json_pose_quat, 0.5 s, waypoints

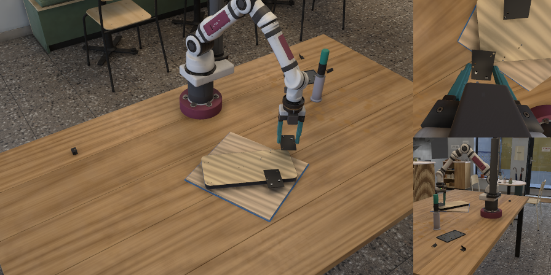R 405 94 70, 1 1 -100, -60 -80 -1, 51. Camera 1183 -754 1045, -63 42 -65, 55 83 0
{"arm": {"position": [0.405, 0.094, 0.070], "rotation": [0.007, -0.949, 0.315, -0.002], "gripper": 0.051}}

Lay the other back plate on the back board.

{"arm": {"position": [0.374, 0.022, 0.056], "rotation": [0.002, -0.972, 0.233, 0.001], "gripper": 0.041}}
